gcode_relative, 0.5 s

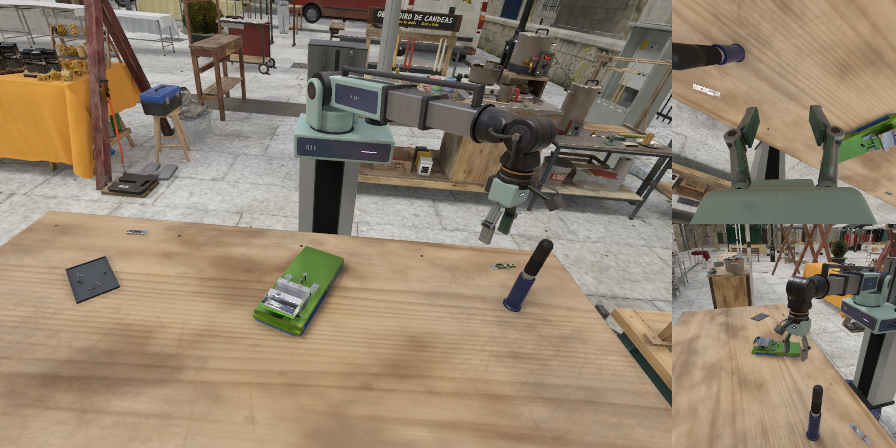R 641 387 256, 6 3 -100, 60 -80 1, 65. Base. Camera 1270 -1 686, -82 3 -57, -1 100 8

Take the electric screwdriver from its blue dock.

G91 G1 X-4.0 Y102.2 Z3.1 A-1.5 B1.9 C4.5 S64.5
